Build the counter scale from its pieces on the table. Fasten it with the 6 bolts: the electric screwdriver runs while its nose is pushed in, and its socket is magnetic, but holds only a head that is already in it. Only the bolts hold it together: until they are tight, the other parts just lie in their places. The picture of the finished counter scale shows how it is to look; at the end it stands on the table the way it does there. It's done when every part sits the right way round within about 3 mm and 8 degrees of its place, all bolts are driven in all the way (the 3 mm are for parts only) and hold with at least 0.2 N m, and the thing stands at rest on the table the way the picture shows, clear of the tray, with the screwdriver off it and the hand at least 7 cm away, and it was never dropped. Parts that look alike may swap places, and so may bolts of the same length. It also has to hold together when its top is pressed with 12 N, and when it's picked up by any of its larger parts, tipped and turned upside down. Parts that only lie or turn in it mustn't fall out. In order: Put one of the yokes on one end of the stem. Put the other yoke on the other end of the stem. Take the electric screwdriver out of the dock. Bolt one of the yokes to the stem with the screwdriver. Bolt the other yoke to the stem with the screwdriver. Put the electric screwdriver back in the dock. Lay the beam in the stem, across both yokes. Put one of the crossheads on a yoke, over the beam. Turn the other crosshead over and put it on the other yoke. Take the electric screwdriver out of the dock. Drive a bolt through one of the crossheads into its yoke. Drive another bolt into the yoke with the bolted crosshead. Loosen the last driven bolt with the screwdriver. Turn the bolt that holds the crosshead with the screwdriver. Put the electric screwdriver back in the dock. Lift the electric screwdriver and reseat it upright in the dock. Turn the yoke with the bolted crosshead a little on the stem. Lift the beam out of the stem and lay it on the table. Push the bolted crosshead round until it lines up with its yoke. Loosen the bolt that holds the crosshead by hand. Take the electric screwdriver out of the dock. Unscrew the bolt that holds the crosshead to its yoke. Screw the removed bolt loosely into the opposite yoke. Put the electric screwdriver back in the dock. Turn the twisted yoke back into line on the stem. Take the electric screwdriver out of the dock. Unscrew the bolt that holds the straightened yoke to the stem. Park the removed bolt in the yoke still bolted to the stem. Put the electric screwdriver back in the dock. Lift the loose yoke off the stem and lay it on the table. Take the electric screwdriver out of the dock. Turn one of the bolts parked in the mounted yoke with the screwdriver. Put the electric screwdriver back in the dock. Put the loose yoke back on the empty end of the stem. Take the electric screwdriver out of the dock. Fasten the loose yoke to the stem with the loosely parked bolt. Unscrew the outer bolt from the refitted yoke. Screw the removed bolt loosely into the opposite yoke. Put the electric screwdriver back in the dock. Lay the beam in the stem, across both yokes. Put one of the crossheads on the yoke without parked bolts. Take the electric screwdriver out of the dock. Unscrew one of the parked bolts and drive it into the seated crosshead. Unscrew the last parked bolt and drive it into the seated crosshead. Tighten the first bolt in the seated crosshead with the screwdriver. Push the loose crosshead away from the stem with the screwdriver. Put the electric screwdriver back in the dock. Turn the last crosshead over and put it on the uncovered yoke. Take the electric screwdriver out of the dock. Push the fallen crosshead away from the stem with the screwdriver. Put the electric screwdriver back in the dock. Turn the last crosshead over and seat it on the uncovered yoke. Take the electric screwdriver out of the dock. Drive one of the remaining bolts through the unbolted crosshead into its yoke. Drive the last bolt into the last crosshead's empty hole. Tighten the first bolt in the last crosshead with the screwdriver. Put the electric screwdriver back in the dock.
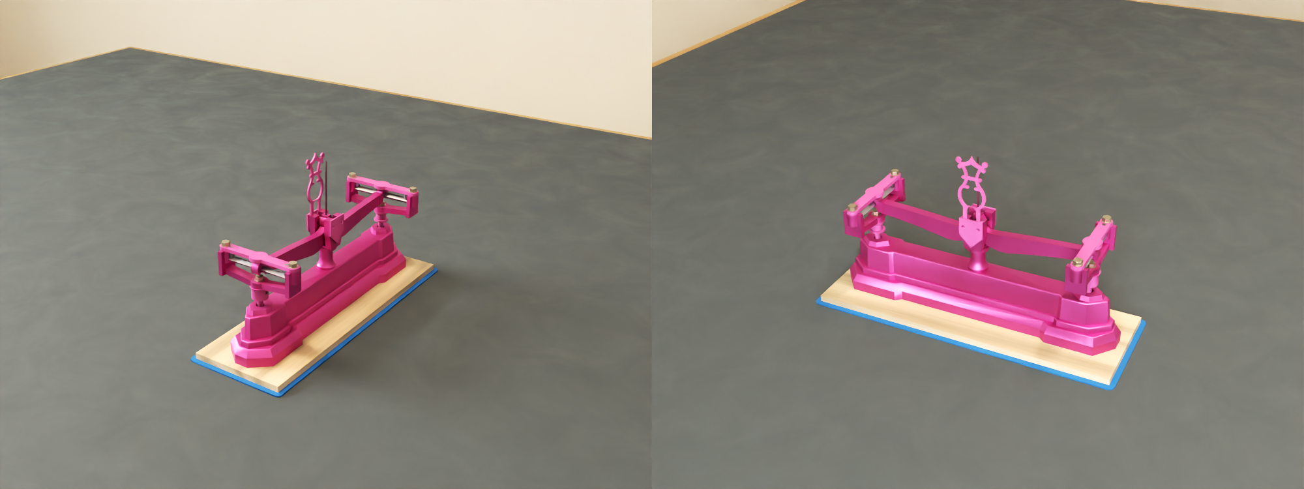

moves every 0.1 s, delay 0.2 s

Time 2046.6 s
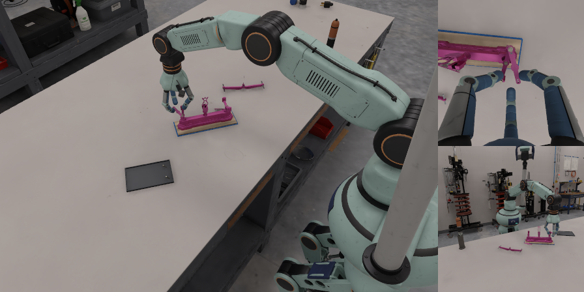C546 R460692477500600500401500513032t500476647i521512647m480512646e528602430

R497500498500492500500
R496500498500490500500i498498499
R495500498500489500500i499499499
R494499498500489501500t500501499i501501500
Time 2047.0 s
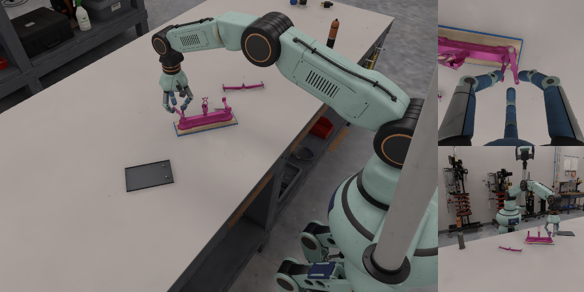C546 R459692477500600500400500503031t500475647i519511646m480512646e527603430

R495499498500489501500t500502499i502502501
R496500497500489500500
R496500496500489500500
R495500496500489500500
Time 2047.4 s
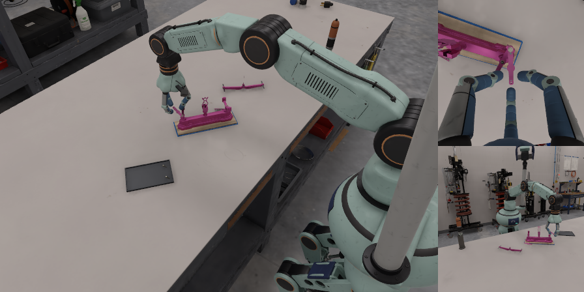C546 R457692475500600500401500486031t500476646i520511646m480512646e526605429

R495500496500488500500t500499500
R496500495500487500500
R496500495500486500500
R496500494500486500500
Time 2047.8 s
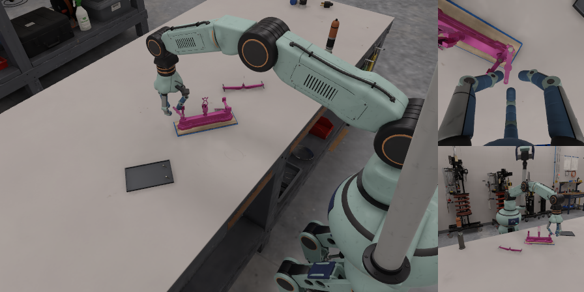C546 R455692474500600500405500469031t500476646i520512646m480512646e525605428

R495501494500486500500t500502500
R495501493500487500500t500504499
R495501492500487500500t500507498
R495500492500487500500t500509498
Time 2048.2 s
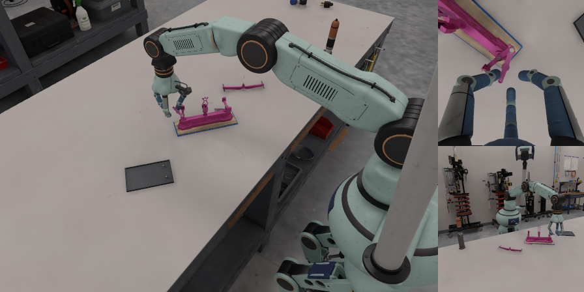C546 R453692472500600500414500449035t500470648i520512646m480512646e524606427

R495500493500489500500t500511497
R496501495500493500500t500513497
R498501497t500512496
R499500498t500510497
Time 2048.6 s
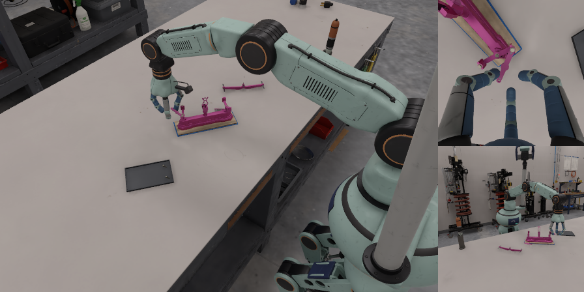C546 R452692469500600500423500436035t500471648i520512646m480512646e524606426

hold
hold
Rt500508497
hold
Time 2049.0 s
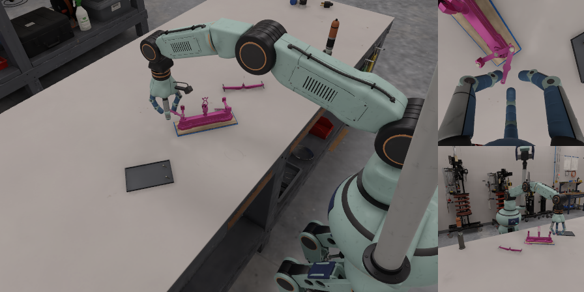C546 R452692469500600500425501434031t500476647i520512646m480512646e524606426

hold
hold
R499500499499503501500
R500500501499506501500
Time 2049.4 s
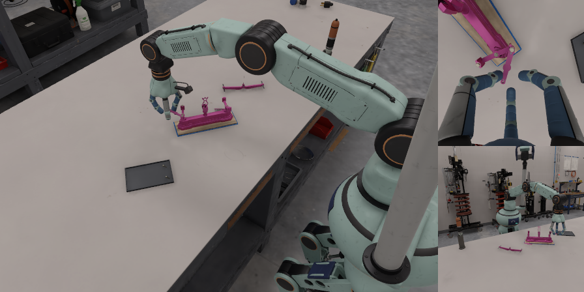C546 R452692469500600500425500434031t500476647i520512646m480512646e524606426

R501499503500509500500
R501499503500511500500t500507497
R502500504500512500500
R503500504500512500500t500504498
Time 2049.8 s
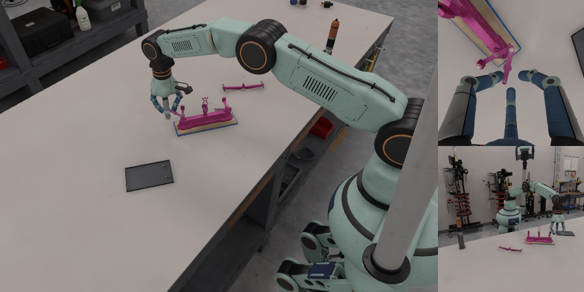C546 R452692470500600500419500441029t500479646i520512646m480512646e524606426

R503499505500512500500t500502499
R503499505500511500500t500499500
R503500505500511500500t500495502
R503500504500511500500t500494502
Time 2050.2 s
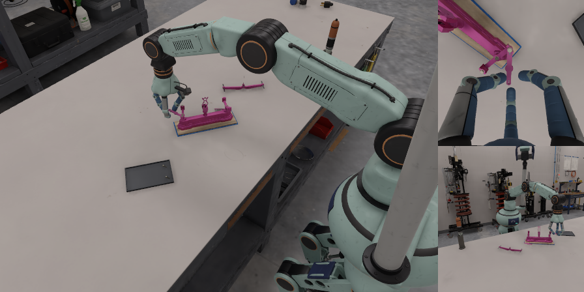C546 R453692472500600500411500455027t500483644i520512646m480512646e525606427

R503500503500509500500
R502501502500506500500t500498501
hold
hold
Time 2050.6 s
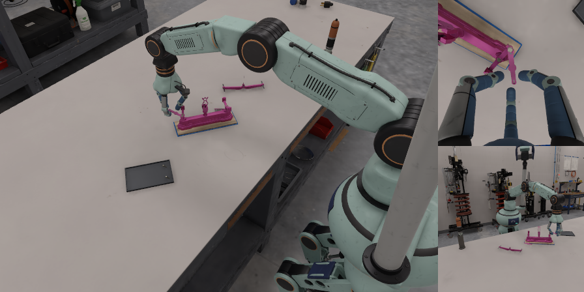C546 R455692474500600500405500470031t500477646i520512646m480512646e525605428

hold
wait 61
R500499501500501500500
R501499501500502500500
R501500501500502500500
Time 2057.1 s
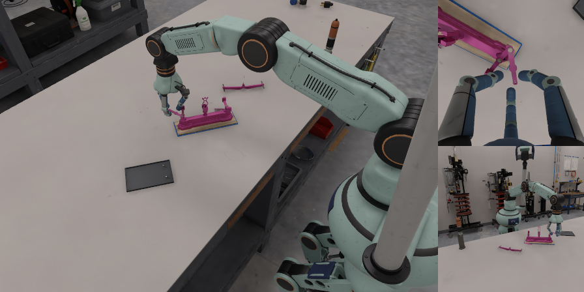C546 R455692474500600500404500471031t500476647i520512646m480512646e525606428

R501500501500502500500
R501500501500503500500
R501500501
R501500501500502500500
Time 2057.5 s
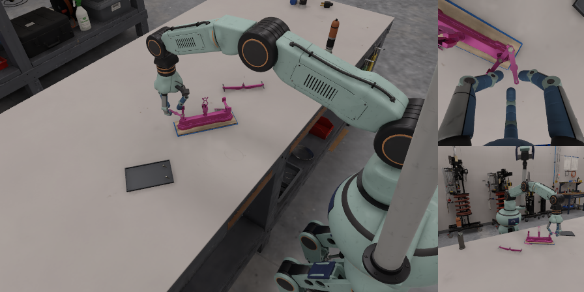C546 R455692474500600500403500475031t500476647i520512646m480512646e525605428

hold
hold
hold
hold
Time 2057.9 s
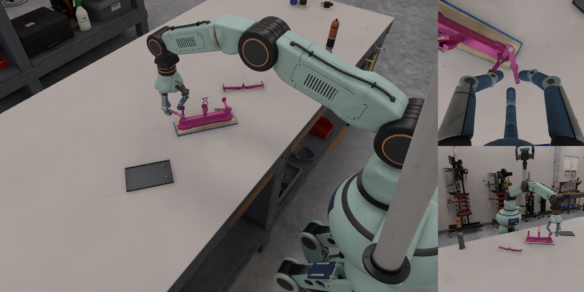C546 R456692474500600500403500477031t500476647i521512646m480512646e526605429

hold
hold
hold
hold
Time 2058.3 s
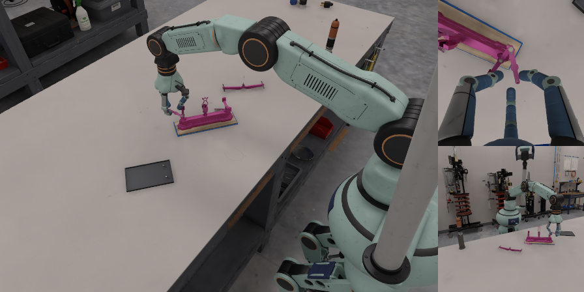C546 R456692474500600500403500477031t500476647i521512646m480512646e526605429

hold
hold
hold
R501500500500501500500
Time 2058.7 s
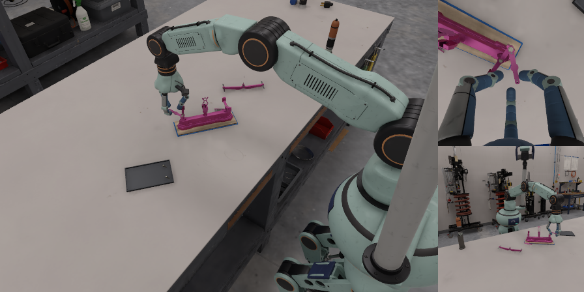C546 R456692474500600500403500477031t500476647i521512646m480512646e526605429

R501501500500502500500
R501500501500503500500
R501500502500503500500
R501500502500502500500
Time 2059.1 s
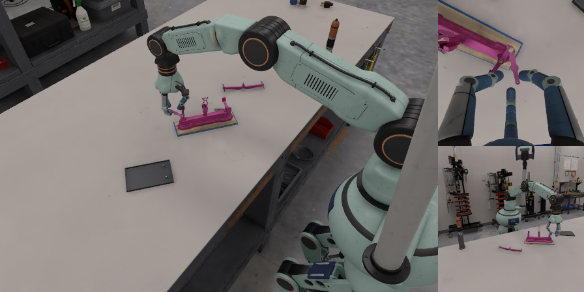C546 R456692475500600500402500480032t500476647i521512646m480512646e526605429

R501500501500501500500
R501500500500501500500i499499500
hold
hold
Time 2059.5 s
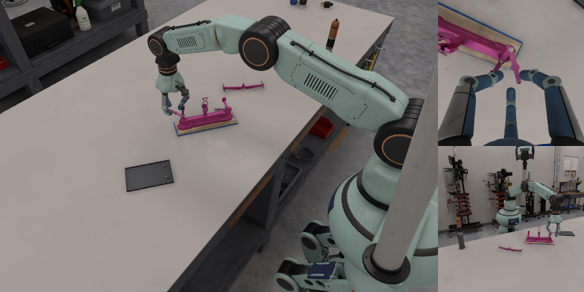C546 R456692475500600500402500482032t500476647i522513647m480512646e526605429

Ri498498499
hold
hold
Ri498498499
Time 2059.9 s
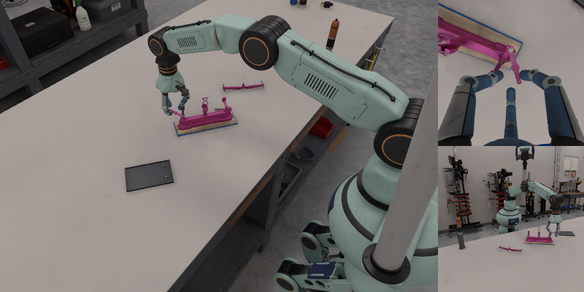C546 R456692475500600500402500482032t500476647i522513647m480512646e526605429

hold
R500500501500501500500
R501500501500502500500
R501500501500503500500i498498499
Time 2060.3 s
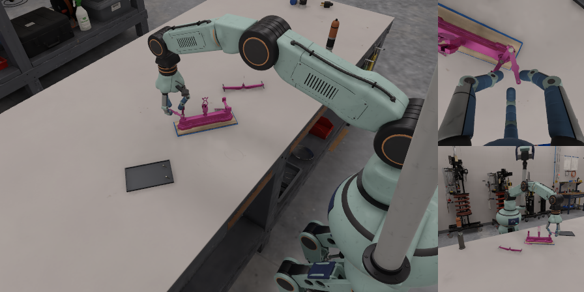C546 R456692475500600500401500483032t500476647i521512647m480512646e526605429

R501499501500503500500
R501500501500502500500i497497499
hold
R500500501
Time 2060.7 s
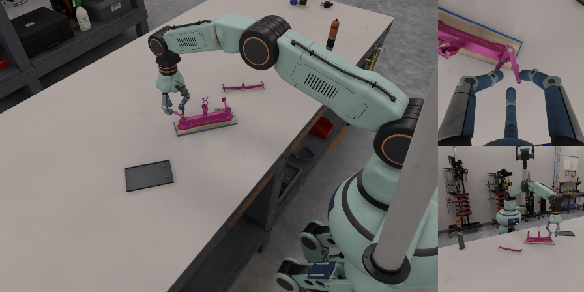C546 R457692475500600500401500487032t500476647i522512647m480512646e526604429

hold
hold
Ri496497499
hold
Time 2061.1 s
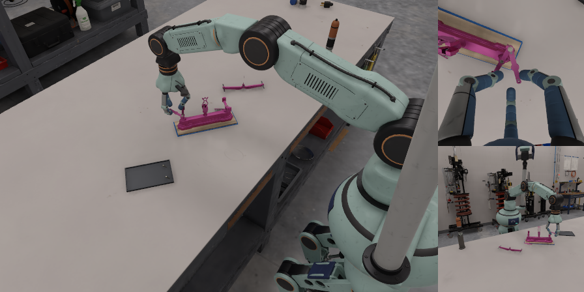C546 R456692475500600500401500487032t500476647i522512647m480512646e526605429

hold
hold
R501500500500501500500i496497499
R501500501
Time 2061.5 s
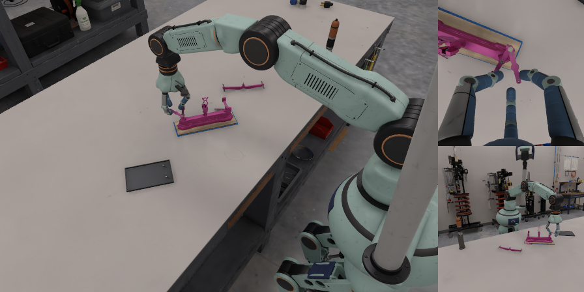C546 R456692475500600500401500487032t500476647i522512647m480512646e526605429

R501500501500502500500
R501500501500503500500i495497498
R502500502500503500500
R502501502500502500500
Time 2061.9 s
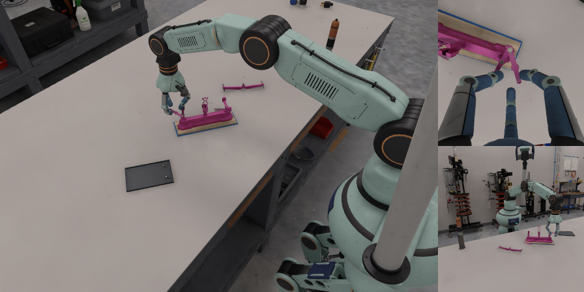C546 R457692475500600500401500490032t500476647i522512647m480512646e526604429

R501500501500502500500
R501500501
hold
Ri494496497
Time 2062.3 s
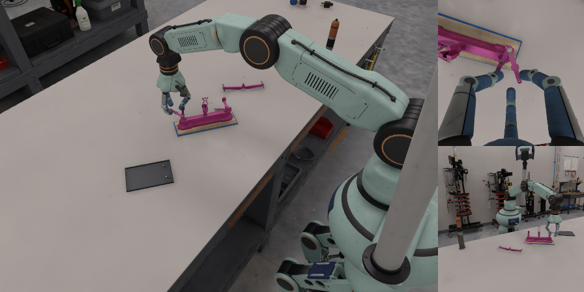C546 R457692475500600500400500493032t500476647i522513647m480512646e526604429

hold
hold
hold
hold
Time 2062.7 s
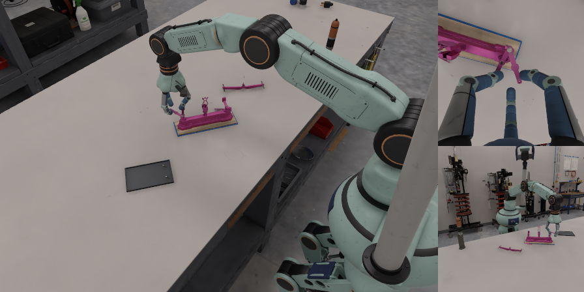C546 R457692475500600500400500493032t500476647i522513647m480512646e526604429

Ri493495497
hold
hold
hold
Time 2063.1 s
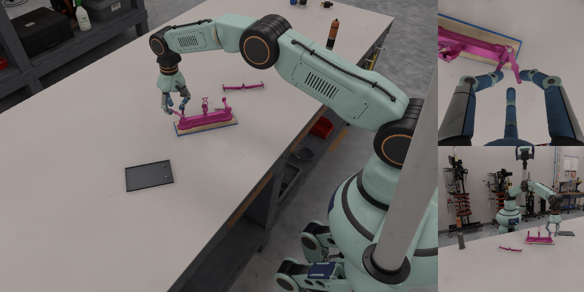C546 R457692475500600500400500493032t500476647i521513647m480512646e526604429

hold
hold
Ri493495498
hold
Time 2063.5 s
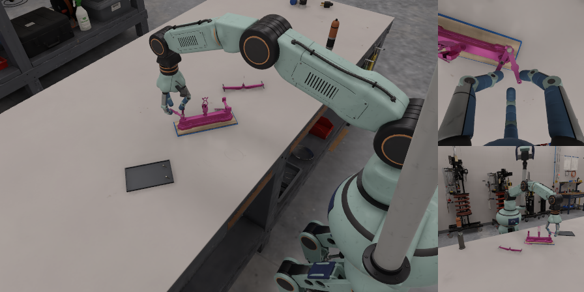C546 R457692475500600500400500493032t500476647i521513646m480512646e526604429

hold
Ri496497498
Rt500499500
hold
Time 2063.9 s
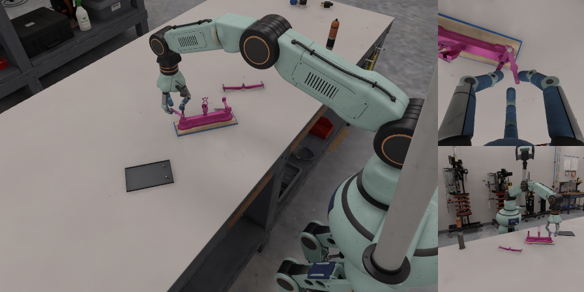C546 R457692476500600500400500493030t500476647i519511646m480512646e526604429

Ri497497499
hold
Ri498498499
hold
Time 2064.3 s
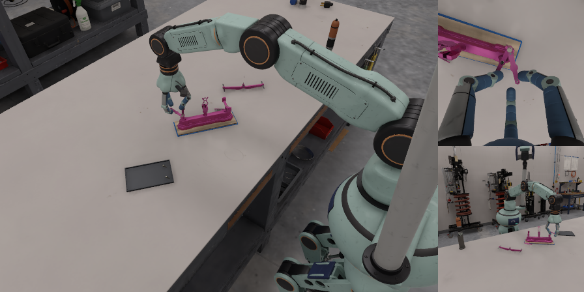C546 R457692476500600500400500493031t500476646i519511646m480512646e526604429

hold
Ri498498499
hold
hold
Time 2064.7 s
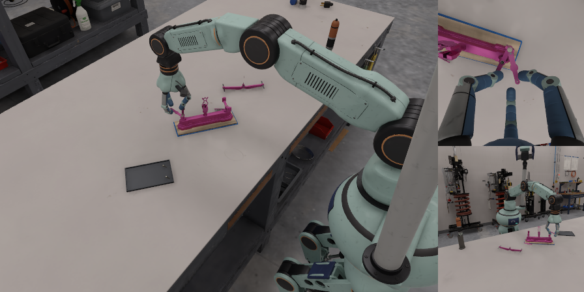C546 R457692476500600500400500493031t500476646i520511646m480512646e526604429

Ri499499499
hold
hold
Ri499499500
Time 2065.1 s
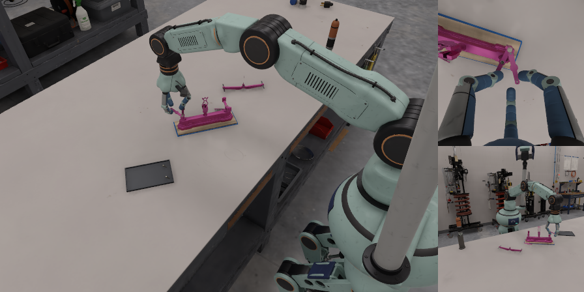C546 R457692476500600500400500493031t500476646i520511646m480512646e526604429

hold
Ri500499500
hold
Rt500499501
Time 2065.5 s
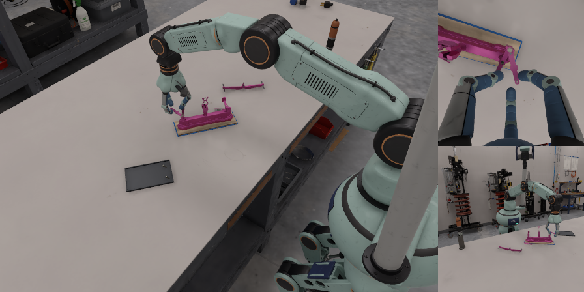C546 R457692476500600500400500493031t500476646i520511646m480512646e526604429

Ri500500501
Ri500501500
hold
hold
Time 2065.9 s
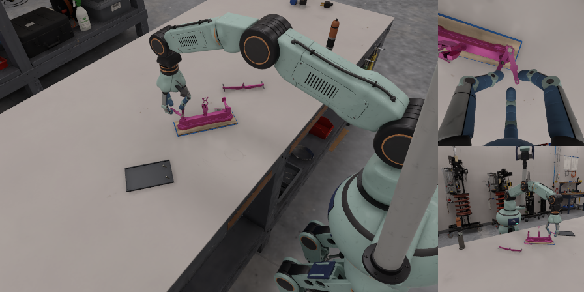C546 R457692476500600500400500493031t500476647i520512647m480512646e527604429

Ri501500500
hold
hold
hold
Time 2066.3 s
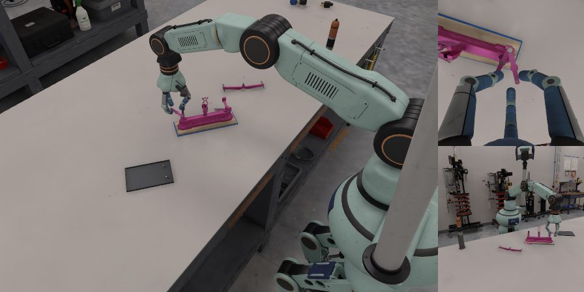C546 R457692476500600500400500493031t500477647i521512646m480512646e526604429

Rt500498500
hold
hold
hold
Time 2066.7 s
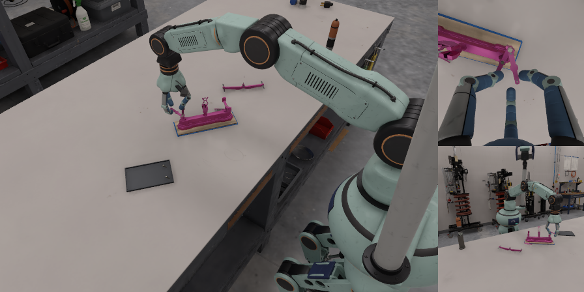C546 R457692476500600500400500493031t500476647i521512646m480512646e526604429

hold
hold
hold
hold
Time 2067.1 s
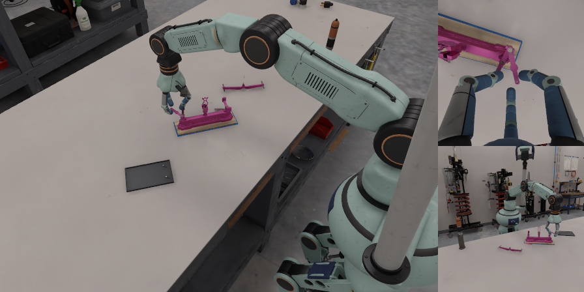C546 R457692476500600500400500493032t500476646i521512646m480512646e526604429

hold
hold
hold
hold
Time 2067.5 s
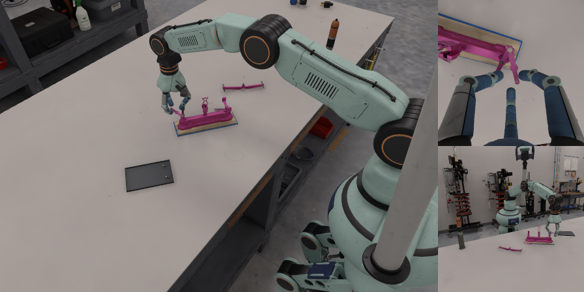C546 R457692476500600500400500493032t500476646i521512646m480512646e526604429

hold
hold
hold
Rt500498501
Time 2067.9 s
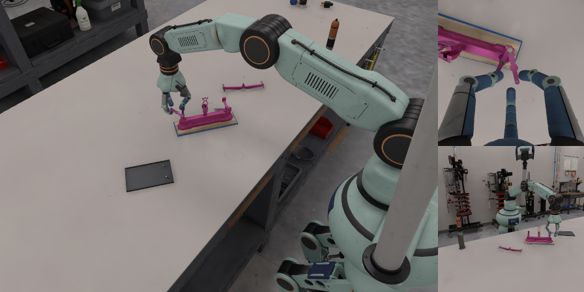C546 R457692476500600500400500493032t500476646i521512646m480512646e526604429

hold
hold
hold
hold
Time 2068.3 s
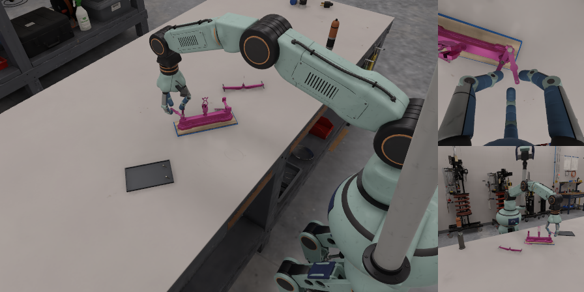C546 R457692476500600500400500493032t500476647i521512646m480512646e526604429

hold
hold
hold
hold
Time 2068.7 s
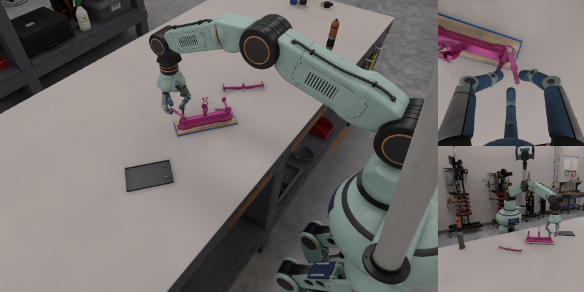C546 R457692476500600500400500493032t500476647i521512646m480512646e526604429

hold
hold
Rt500497500
hold
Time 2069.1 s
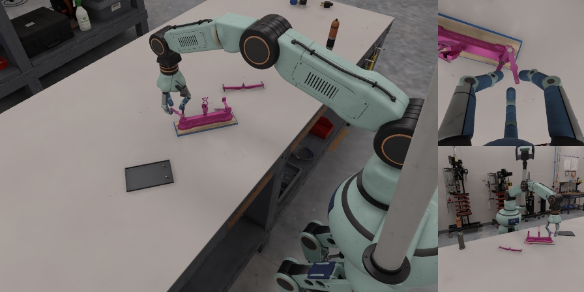C546 R457692476500600500400500493032t500476647i521512646m480512646e526604429

hold
hold
Rt500498501
hold
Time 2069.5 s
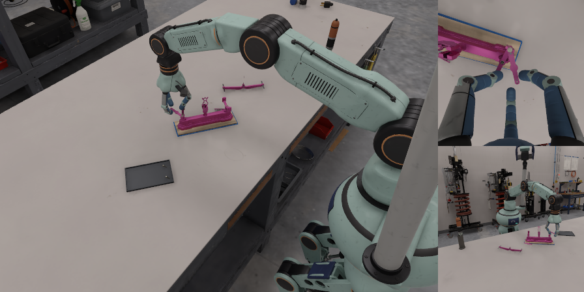C546 R457692476500600500400500493032t500475646i521512646m480512646e526604429

hold
hold
Rt500499501
hold
